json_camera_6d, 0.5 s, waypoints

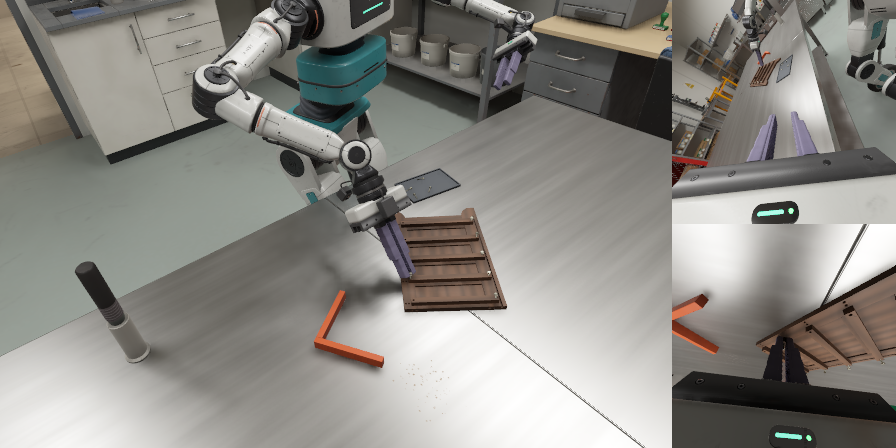R 146 96 918, 42 90 12, 79 -43 43, 6. L 516 -437 1368, -39 86 -34, -48 13 87, 27. Base. Camera 703, -8 -77 -64
{"right": {"position": [0.146, 0.096, 0.918], "rotation": [-0.441, 0.090, 0.893, 0.793, -0.426, 0.435], "gripper": 0.006}, "left": {"position": [0.516, -0.437, 1.368], "rotation": [-0.786, -0.502, -0.360, -0.480, 0.128, 0.868], "gripper": 0.027}, "base": [0.000, 0.000, 0.000]}

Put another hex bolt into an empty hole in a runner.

{"right": {"position": [0.146, 0.096, 0.918], "rotation": [-0.441, 0.090, 0.893, 0.793, -0.427, 0.435], "gripper": 0.021}, "left": {"position": [0.516, -0.437, 1.368], "rotation": [-0.786, -0.502, -0.361, -0.479, 0.127, 0.868], "gripper": 0.027}, "base": [0.000, 0.000, 0.000]}
